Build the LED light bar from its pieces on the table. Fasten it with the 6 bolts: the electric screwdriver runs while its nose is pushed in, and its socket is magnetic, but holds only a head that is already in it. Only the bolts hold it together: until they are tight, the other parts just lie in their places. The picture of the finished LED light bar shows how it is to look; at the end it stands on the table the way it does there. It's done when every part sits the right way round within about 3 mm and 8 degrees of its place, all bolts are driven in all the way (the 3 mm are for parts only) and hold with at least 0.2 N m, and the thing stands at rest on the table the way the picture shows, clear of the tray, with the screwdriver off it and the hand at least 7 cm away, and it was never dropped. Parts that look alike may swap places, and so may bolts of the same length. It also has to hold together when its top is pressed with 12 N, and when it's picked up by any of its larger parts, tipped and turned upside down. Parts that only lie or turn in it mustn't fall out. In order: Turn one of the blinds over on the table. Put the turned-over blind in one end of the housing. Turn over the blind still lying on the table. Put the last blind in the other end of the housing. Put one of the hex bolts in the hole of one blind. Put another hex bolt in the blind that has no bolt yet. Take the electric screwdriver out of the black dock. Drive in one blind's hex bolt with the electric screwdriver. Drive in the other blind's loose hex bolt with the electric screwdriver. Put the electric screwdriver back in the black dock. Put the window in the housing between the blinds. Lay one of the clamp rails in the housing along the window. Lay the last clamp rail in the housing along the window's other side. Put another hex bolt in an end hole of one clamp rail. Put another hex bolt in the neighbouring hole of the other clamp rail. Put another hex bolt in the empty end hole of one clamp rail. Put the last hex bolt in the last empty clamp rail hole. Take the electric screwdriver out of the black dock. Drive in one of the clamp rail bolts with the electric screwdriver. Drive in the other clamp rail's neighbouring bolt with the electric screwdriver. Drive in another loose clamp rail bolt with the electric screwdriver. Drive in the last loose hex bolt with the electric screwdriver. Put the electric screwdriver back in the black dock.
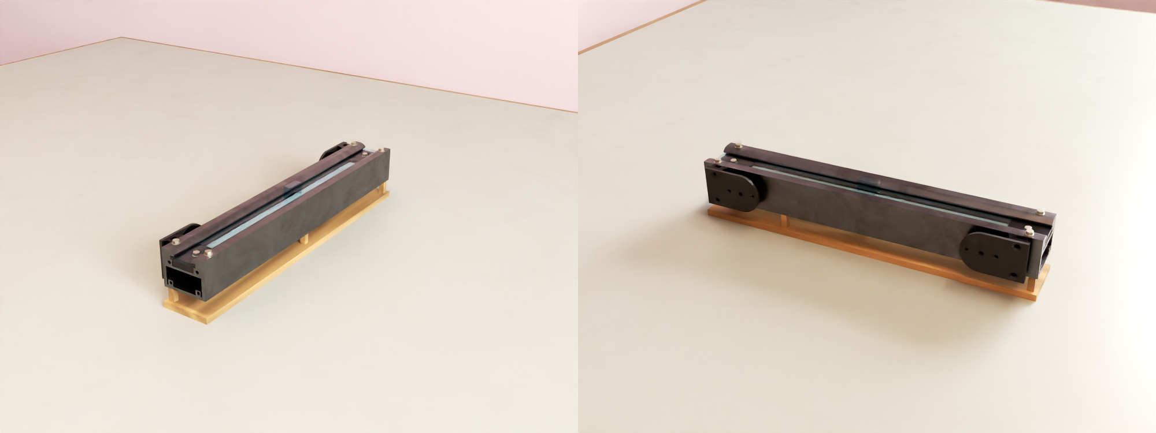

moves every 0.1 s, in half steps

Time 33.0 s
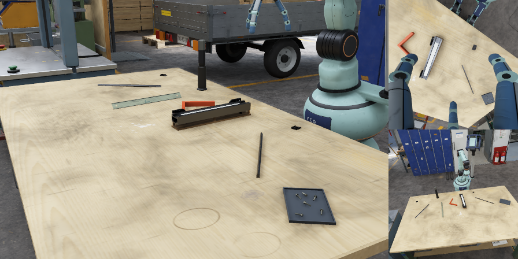C520 R557539600500600499546499411142t500418647i571541647m429541647e628468648

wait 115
R502500499t500505500i495497500m505497500
R509506496500506500500t500512500i490494500m510494500
R518514490500514500500i490494500m510494500
R524528485500522500500t500509499i491495499m509495499
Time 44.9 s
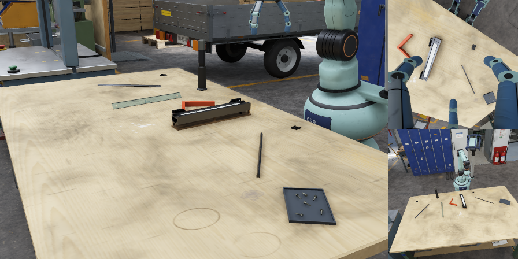C520 R558540599500600499543500410130t500427647i563536647m437536647e629468649

R530544483500528500500t500506500i491495500m509495500
R530560483500530500500t500506500i490495500m510495500
R528574484500532500500t500506500i490494500m510494500
R529586481500532500500t500507500i490494500m510494500
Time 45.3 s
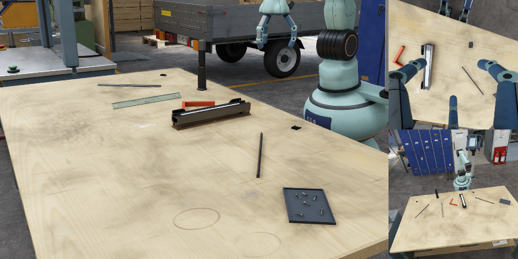C520 R565553595499600500520500402104t500436647i550529647m450529647e628468650

R530594478498532501500t500508500i490494500m510494500
R528594479497530499500t500508500i490494499m510494499
R527596482499530498500t500508500i490494495m510494495
R528596484500532500500t500508500i490494491m510494491
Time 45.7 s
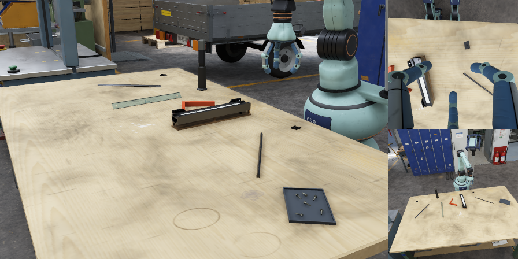C520 R572574591500600500496500400079t500446647i538522645m462522645e623468645

R529594485498532501500t500509500i489494487m511494487
R528594490498530501500t500511495i490494490m510494490
R528598490498530501500t500512492i492495495m508495495
R525588487498532501500t500512488i497498498m503498498
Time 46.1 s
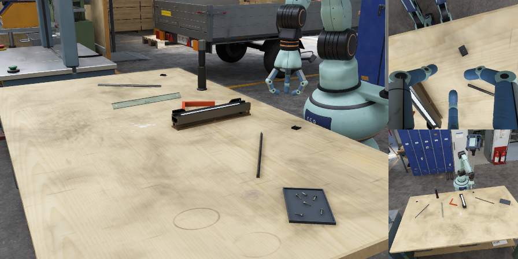C520 R578595588499600499472499404050t500460642i526514633m474515633e615471637

R521576484500532500500t500513490i497499499m503498499
R517564488500530500500i498499500m502499500
R513550490497528499500t500506499i498499499m502499499
R512538493497524499500t500502502i489494495m511494495
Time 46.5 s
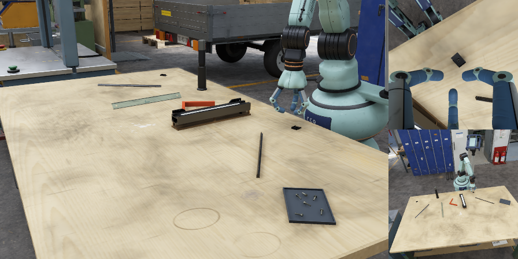C520 R582610585500600499451499413037t500472633i523513632m477513632e608475627

R509526496500518500500t500509497i481489488m519489488
R506512498500510500500t500514492i478488484m522488484
R502502499t500499499i508505505m492505505
hold
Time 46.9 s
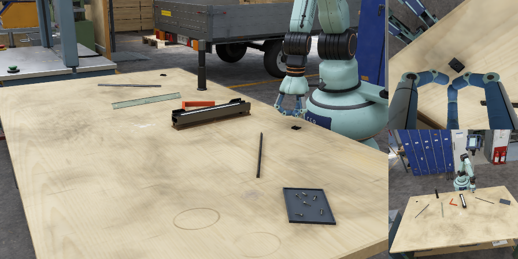C520 R583613584500600499443499418007t500482629i508504623m493503623e606477624

hold
hold
hold
hold
Ri501500500
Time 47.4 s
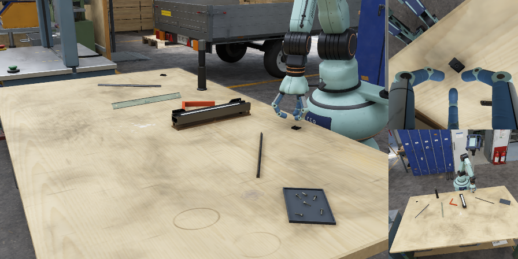C520 R583613584500600499443499418036t500474633i522513633m478513633e606477624

hold
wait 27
R500500500500502500500
R499502498500512500500
R499502494500524500500
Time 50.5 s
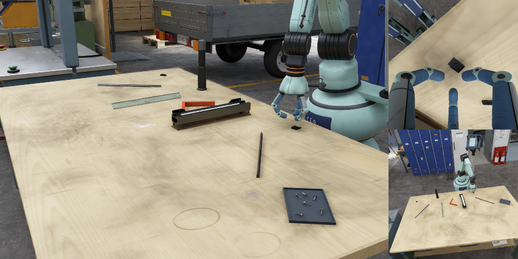C520 R583613584500600499438499421036t500474633i523513633m478513633e606477624

R501504491500540500500
R500504489501554502500
R500504489501560502500
R500506489500560500500
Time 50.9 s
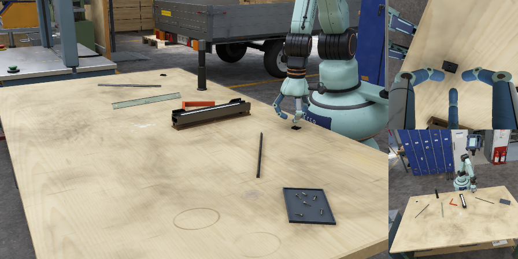C520 R583614582499600500412499452036t500474633i523513633m478513633e606478622

R499508487500560500500
R497510488498562501500
R499510487498562501500
R500510489500560500500
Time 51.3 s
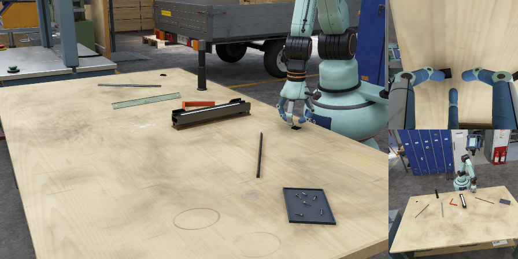C520 R582616579499600499400499491036t500474633i523513633m478513633e604479620

R501510491500556500500
R502510495500548500500
R501512497500532500500
R500512500500514500500
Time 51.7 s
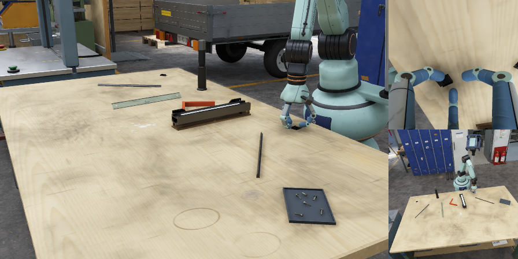C520 R582619578500600500404500527036t500474633i523513633m478513633e603481617

R498508501
R500504500
R500500500498500501500
R500500500
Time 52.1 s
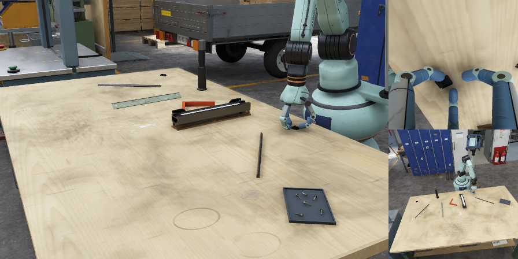C520 R582619578499600499404500528036t500474633i523513633m478513633e602481616

R500500500500500500500
hold
R500502500
R502506499
R502510499
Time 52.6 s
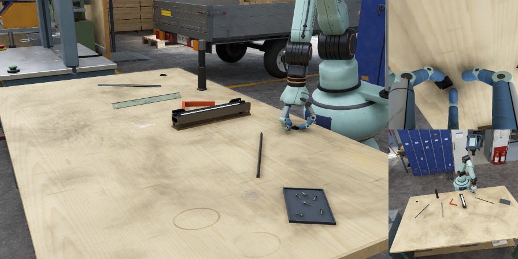C520 R583620578500600499404500528036t500474633i523513633m478513633e602482616

R500510500
R498508501
R498506501
R499504498
R500500500
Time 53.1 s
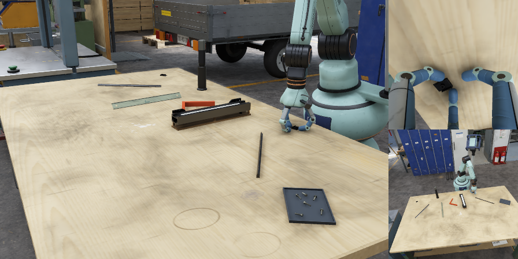C520 R582622578500600499404500528036t500474633i522513632m478513632e601483615

hold
Rm499500500
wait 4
R499498498
R501496497
R502496499
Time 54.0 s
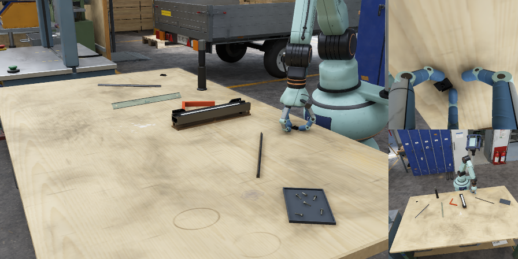C520 R582621578500600499404500528036t500474633i522513632m477513632e602482615

hold
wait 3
Rt500505500i496498500m504498500
hold
Rt500505500i496498500m504498500
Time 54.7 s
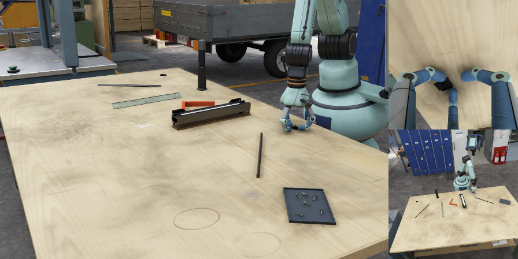C520 R582621578499600499404500528030t500477633i520511633m480511633e602482615

Rt500503500i496498500m504498500
Rt500503500i496498500m504498500
Rt500503500m504498500
Rt500500499i499499499m502499499
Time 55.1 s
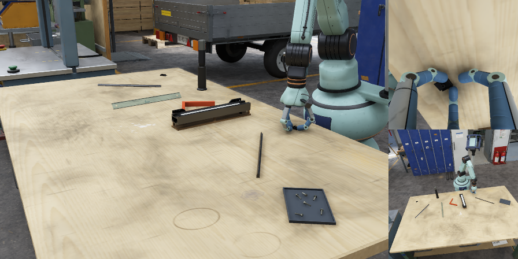C520 R582621578500600499404500528024t500480633i516510633m483510633e602482615

Rt500501498i498499498m503497497
hold
Rt500503499i497498499m504497498
Rm503497499
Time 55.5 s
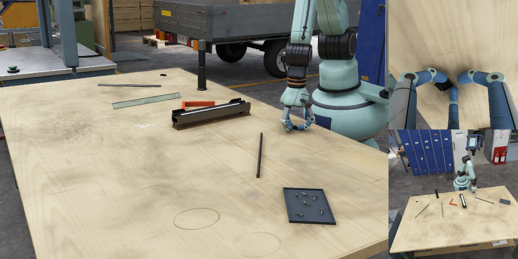C520 R582621578499600499404500528021t500479633i514508631m484510632e602482615

hold
Rm502496498
Rt500503498
R498498501m502495498
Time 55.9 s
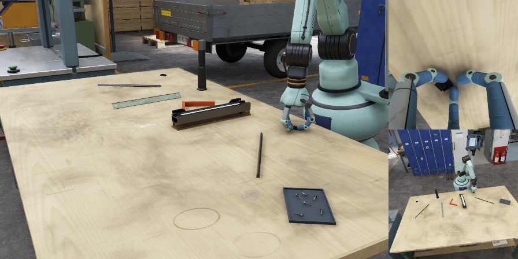C520 R582621578500600499404500528020t500480633i512507631m484511633e602482615

hold
R499494498
R499490498
R500486500
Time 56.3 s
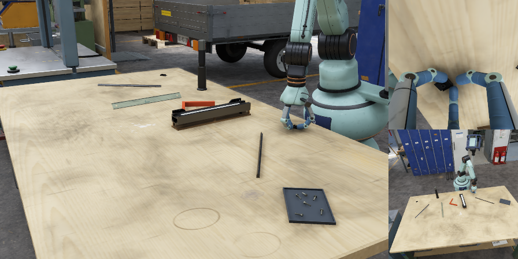C520 R582620578499600499404500528020t500480633i512507631m484510633e602481616

R501486502
R501492502
hold
hold
hold
